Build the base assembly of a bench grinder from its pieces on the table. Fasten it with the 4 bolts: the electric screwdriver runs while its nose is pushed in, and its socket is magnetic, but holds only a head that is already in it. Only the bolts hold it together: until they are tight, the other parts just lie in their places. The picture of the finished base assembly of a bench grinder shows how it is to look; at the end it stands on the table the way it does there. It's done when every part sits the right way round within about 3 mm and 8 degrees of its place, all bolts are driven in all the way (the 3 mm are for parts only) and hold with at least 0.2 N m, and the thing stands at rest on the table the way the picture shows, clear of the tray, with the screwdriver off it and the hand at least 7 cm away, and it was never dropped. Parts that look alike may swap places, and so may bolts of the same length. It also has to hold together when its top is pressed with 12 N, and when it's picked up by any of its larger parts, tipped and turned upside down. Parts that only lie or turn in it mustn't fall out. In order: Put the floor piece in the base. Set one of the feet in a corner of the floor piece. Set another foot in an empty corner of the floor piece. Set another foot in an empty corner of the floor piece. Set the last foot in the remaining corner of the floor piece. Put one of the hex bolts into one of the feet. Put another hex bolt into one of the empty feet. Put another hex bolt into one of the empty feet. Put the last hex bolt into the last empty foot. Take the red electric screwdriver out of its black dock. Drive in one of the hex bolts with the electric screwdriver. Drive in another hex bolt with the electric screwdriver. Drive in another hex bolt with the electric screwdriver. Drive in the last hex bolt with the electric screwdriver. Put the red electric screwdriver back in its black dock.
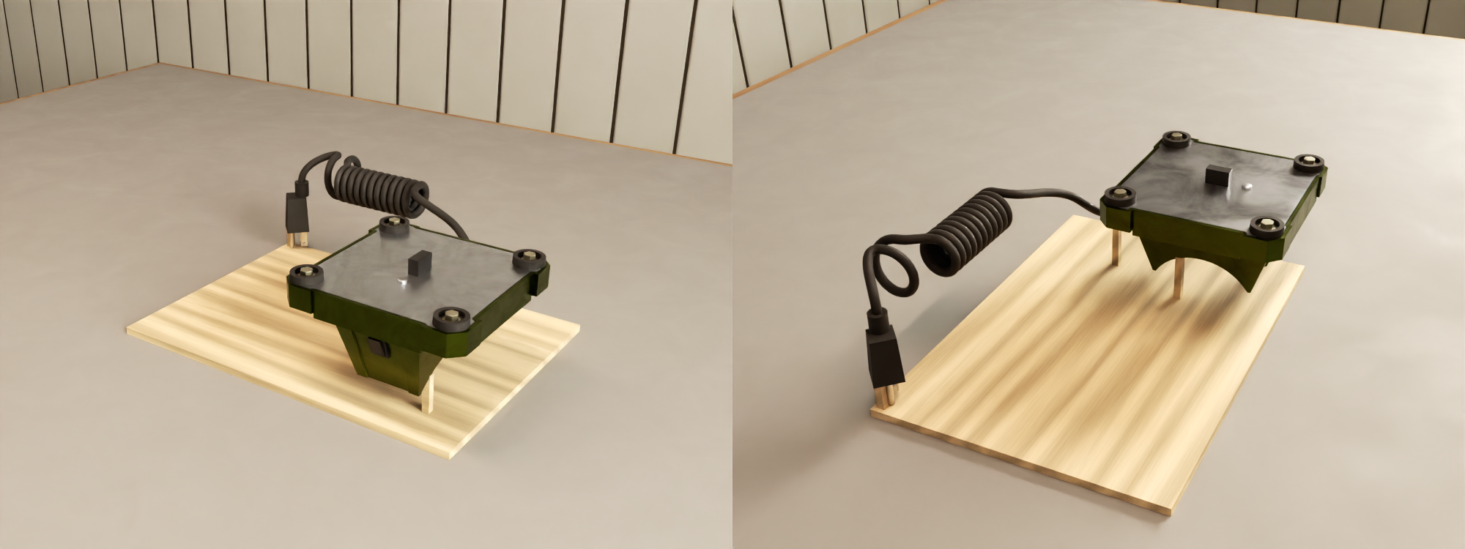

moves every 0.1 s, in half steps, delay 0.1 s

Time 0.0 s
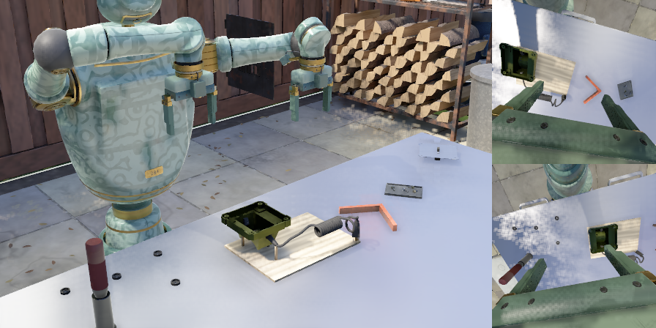C524 R465626596500600499575501567110e401571564 L546636647500600501577499564110e543603715

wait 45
L504500501497498498500
L515502503490496493500e497502522
R499498502 L529504503480496486500e492502540
L545502502472498481500e489502555
L553496500468500473500
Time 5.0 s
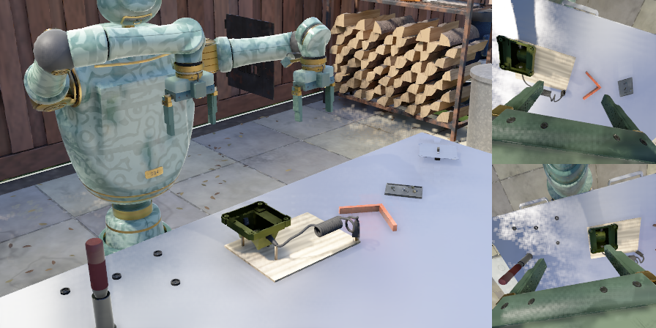C524 R465626596500600499575501567110e401571565 L551636647507599491575501566110e541603723

L556492500467502470500e482508561
L547484498473504472500
L529488500482504480500
L512496501
L503498499
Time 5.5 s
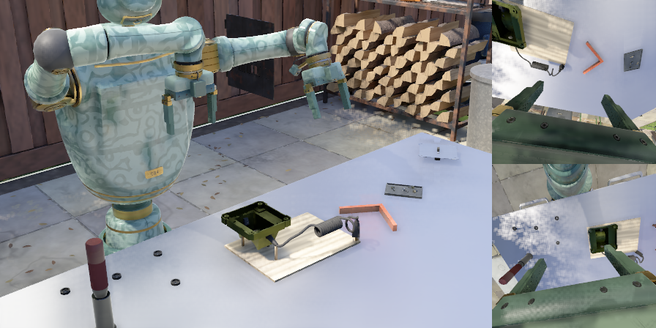C524 R465626596500600499575501567110e401571564 L562634647527591468577500564110e538605733

hold
hold
hold
R500506500 L500506500
R501520498 L501520498e503530495
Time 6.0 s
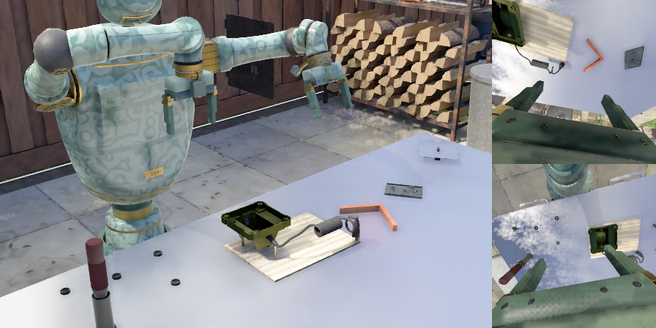C524 R465626596500600499575501567110e401572564 L562634647527591468577500564110e538605733

R501538498e505538489 L501538498e507556493
R501546498e507550486 L501548498e510568492
R500544500e507548486 L500544500e509564494
R496534502 L496534502e505552496
R495518504 L498518503e504534498
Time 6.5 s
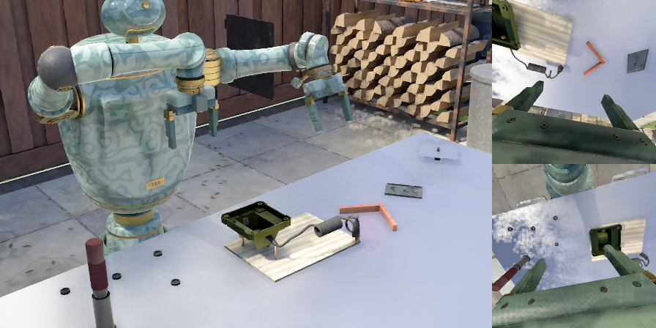C524 R465637595500600499575501567110e403583561 L562645647527591468577500564110e540621732

L498502503
R499500502
L498498499
hold
hold
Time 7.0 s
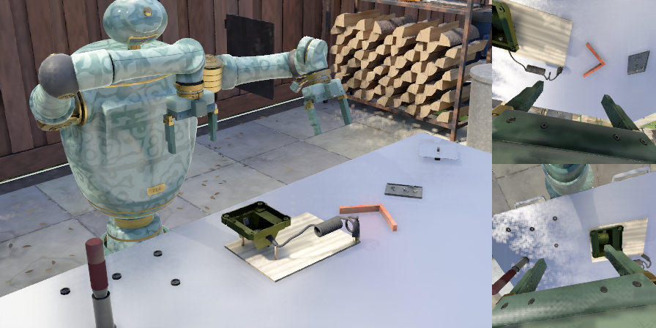C524 R465638596500600499575501567110e403584561 L562646647527591468577500564110e540622731

hold
hold
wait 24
B500501500
B499505498
B498511494
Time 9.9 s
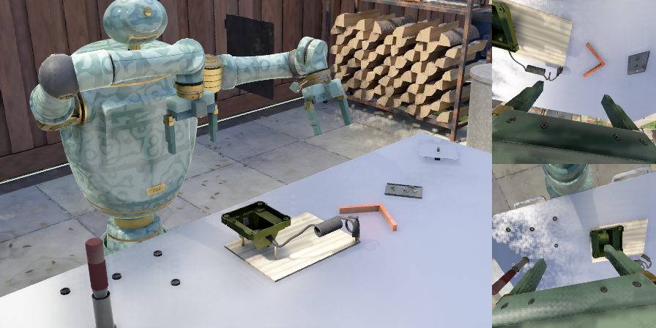C524 R465638596500600499575500566110e403584561 L562646647527591468577500564110e541622732

B498519490
B497526487
B496532484
B496538481
B495543478
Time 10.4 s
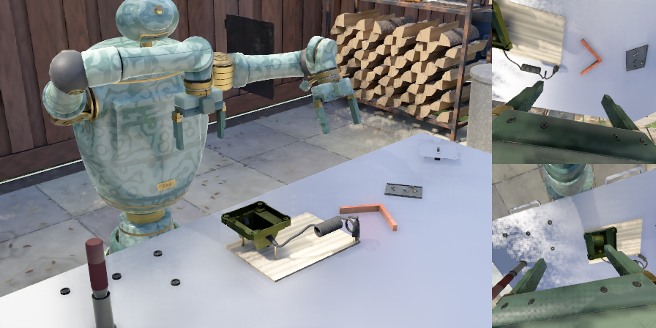C524 R471638604500600499578500562110e407584572 L571646650525591467580500560110e554622735

B495547477
B495550476
B494552474
B494552474
B495551474
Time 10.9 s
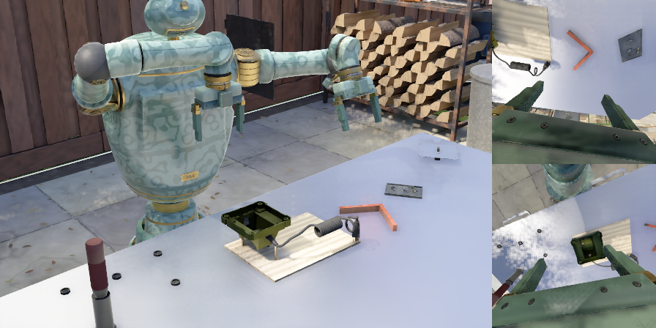C524 R483638618500600499584501555110e416584592 L587646654522591465585500552110e577622740

B495550475
B495548477
B495544479
B495539481
B496533483
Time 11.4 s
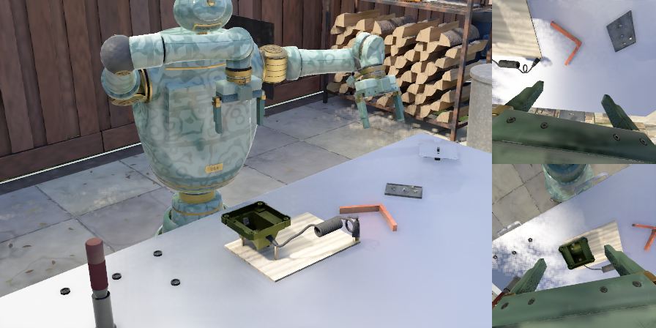C524 R495638629500600499588501548110e427584609 L601646656519591463589500545110e599622743

B497526486
B498520490
B498513494
hold
hold
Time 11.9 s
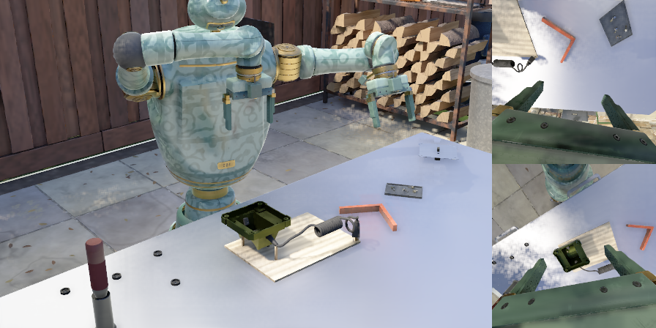C524 R500638633500600499589501545110e431584615 L607646657517591462591500542110e608622744

hold
hold
hold
hold
hold
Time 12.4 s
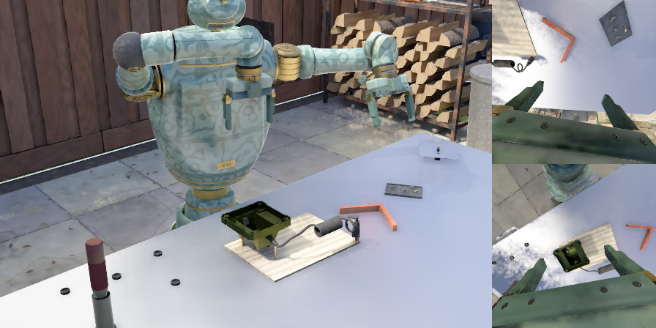C524 R499638633500600499589501545110e430584615 L607646657518591462591500542110e608622744

hold
hold
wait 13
R499496502 L502500504
R499492502 L506504512503502499500
R499488502 L514510522503504499496
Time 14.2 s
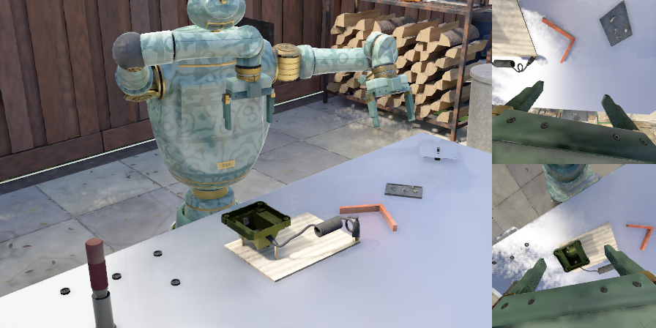C524 R499638633500600499589501545110e430583615 L607646657518591463591500542110e607622745

R500486500 L524516536506506499500
R500490500 L534522550508510498496
L542528563510512500500
R499498502 L549534573510514500495
L555536579511516498500
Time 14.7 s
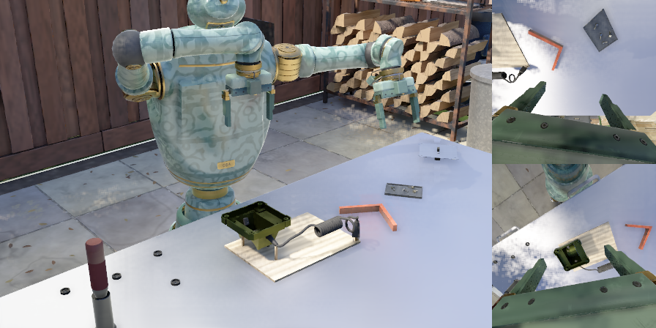C524 R499636632500600499589501545110e430582615 L616652669515593468594496534097e604620759

L558536581513516499495
L557538580513516499500
L555540579513518499495
L554538581513518499500
L553538585512516501495e481494531
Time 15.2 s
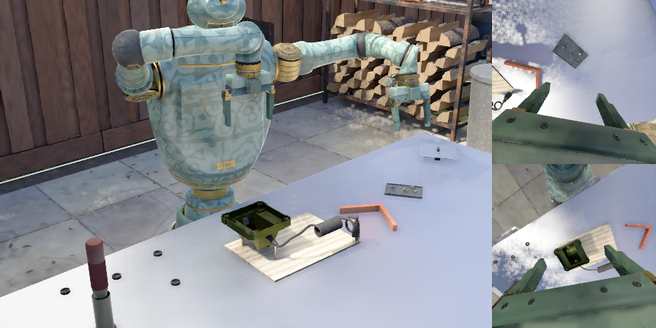C524 R499636633500600499589501545110e430582615 L631663689511596476598493518087e597615773

L552540587512516501500
L552540584512518501495
L552542584513518502500
L554542583513518502495
L557540583512516501500
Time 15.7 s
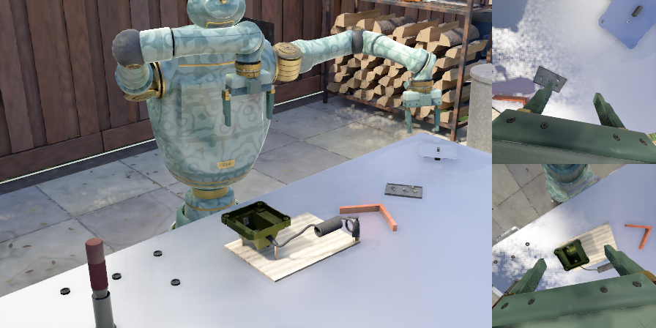C524 R499636633500600499589501545110e430582615 L646674711506599485600494501072e594614777

L557540583512516501495
L557540583512518501500
L557540580512518501495
L554540576512516501500
L549538570511516502500
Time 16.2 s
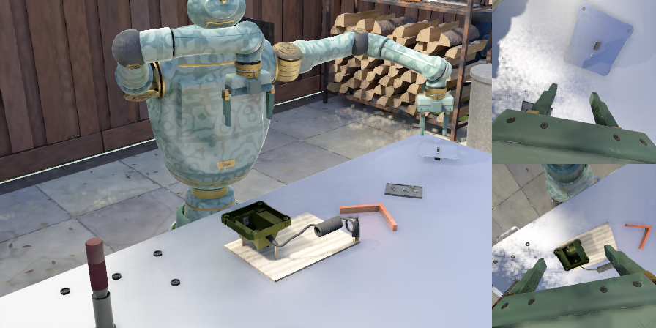C524 R499636633500600499589501545110e430582615 L661686732503600495599497484062e597617774

L540532559509514501500
L529526546507510500496
L521520534504508501500
L514518522
L509514511503502499500
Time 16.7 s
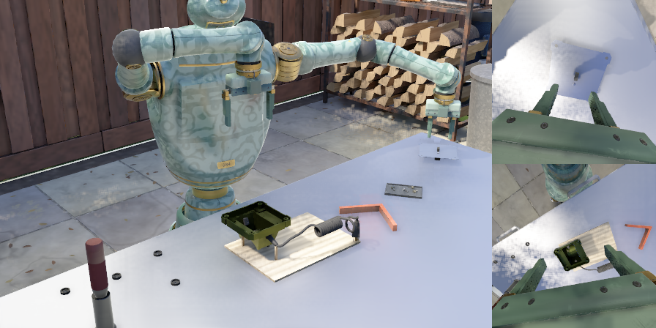C524 R499636633500600499589501545110e430582615 L670694745500600500597500474058e600620767

L503510502
L500504500
hold
hold
hold
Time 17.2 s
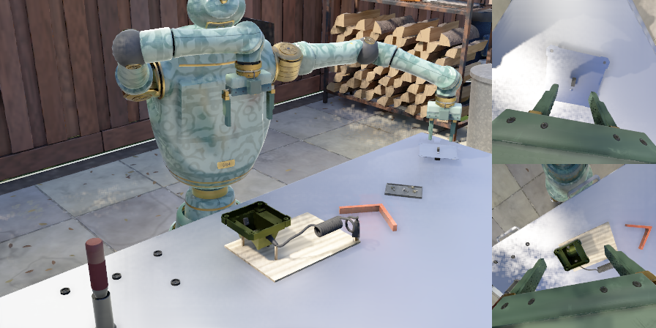C524 R499636633500600499589501545110e430582615 L670696746500600501596500474058e601621767

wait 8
L500500500500500500490
L499506502
L497514505500498500483
L495522507
L497530508498498499495
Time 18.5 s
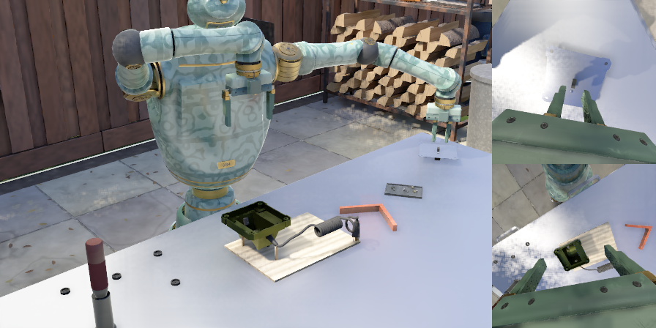C524 R499636633500600499589501545110e430582615 L670699747500600501597500474031e601621766

L498532506
L499528504
L498518503
L497512501
hold
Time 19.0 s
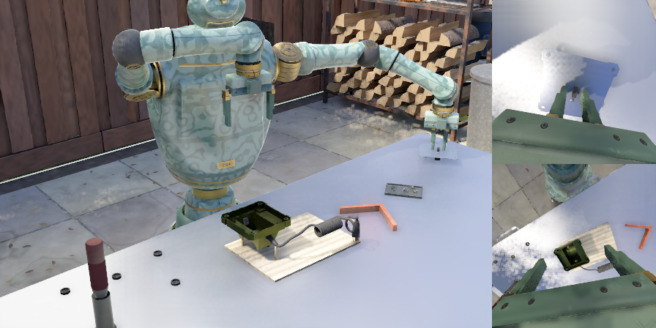C524 R499636633500600499589501545110e430582615 L670705748501600501597500475026e602623765

L500502500
L499500502500498500474
hold
L500498500500500500500
L500498500
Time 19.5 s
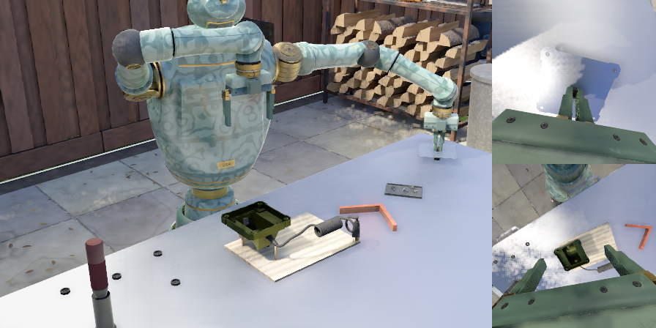C524 R499636633500600499589501545110e430582615 L670706748500600501597500475007e602623764

hold
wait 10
R497500501 L500496500
R491504499498502499500 L500486500
R482510495496504499500 L497474498
R467516492494506498500 L488456492500504500500
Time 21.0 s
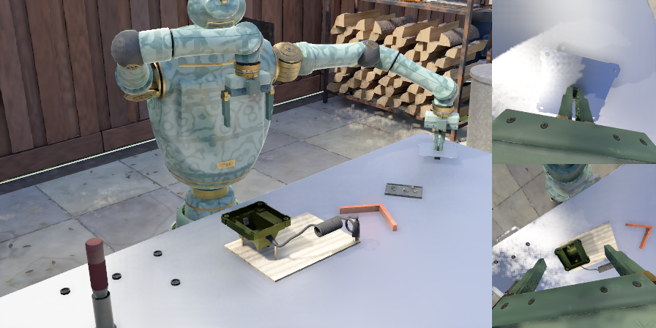C524 R498637632500600497590501544110e429583615 L670703748500600501597500475007e601622766

R455524488491510496500 L478446482500508500500e482484536
R441532484488512496500 L458450462500516500500
R435536482488512496500 L441462445500524500500
R436532483489512495500 L427474433499528502500
R447528485491510496500 L421482428499530502500
